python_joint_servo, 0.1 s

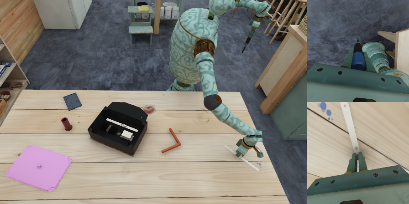R joints 42 70 -55 65 104 -78 44, 404 -605 16, -1 -2 -100, -51 -86 2, 7. L joints 114 62 -94 111 142 -121 75, 444 310 320, 0 0 -100, -26 -97 0, 27. Torso joints 320. Base. Camera -38 -1234 1083, -11 64 -76, 97 22 4
right.servo_j([0.726, 1.228, -0.953, 1.128, 1.808, -1.369, 0.766])
right.gripper.move(0.007)
left.servo_j([1.990, 1.086, -1.636, 1.930, 2.470, -2.104, 1.307])
left.gripper.move(0.027)
torso.move(0.320)
base.move(0.000, 0.000, 0.000)

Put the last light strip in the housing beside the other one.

right.servo_j([0.727, 1.239, -0.952, 1.146, 1.812, -1.377, 0.779])
right.gripper.move(0.000)
left.servo_j([1.992, 1.086, -1.636, 1.932, 2.471, -2.105, 1.310])
left.gripper.move(0.000)
